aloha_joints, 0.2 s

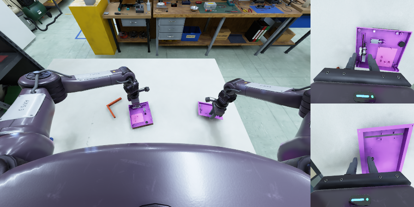R joints 79 56 -121 75 -58 10 -145, 422 -410 49, -17 5 -98, 96 -23 -18, 30. L joints 75 30 -102 84 -67 -15 -114, 499 131 98, 8 0 -100, -97 -23 -8, 34. Torso joints 818. Base. Head 0 60. Camera 123 -2 752, 50 0 -87, 0 -100 0
[1.306, 0.523, -1.776, 1.469, -1.161, -0.262, -1.984, 0.31, 1.379, 0.975, -2.109, 1.311, -1.007, 0.166, -2.535, 0.27, 0.818, 0.000, 0.000, 0.000, 0.000, 1.048]

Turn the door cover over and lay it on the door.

[1.306, 0.524, -1.776, 1.469, -1.161, -0.262, -1.985, 0.31, 1.361, 0.963, -2.110, 1.293, -0.990, 0.168, -2.536, 0.27, 0.818, 0.000, 0.000, 0.000, 0.000, 1.049]
